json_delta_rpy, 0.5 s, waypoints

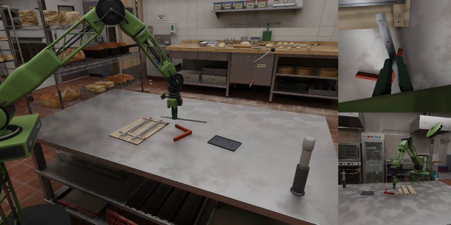R 921 3 61, 0 1 -100, 65 76 1, 14. Base. Camera 498 -1139 601, 30 88 -38, 94 -33 -3

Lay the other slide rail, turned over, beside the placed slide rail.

{"arm": {"position": {"x": -35.6, "y": 21.9, "z": 1.8}, "rotation": {"roll": 0.1, "pitch": 0.0, "yaw": -38.2}, "grip": 0.07}}
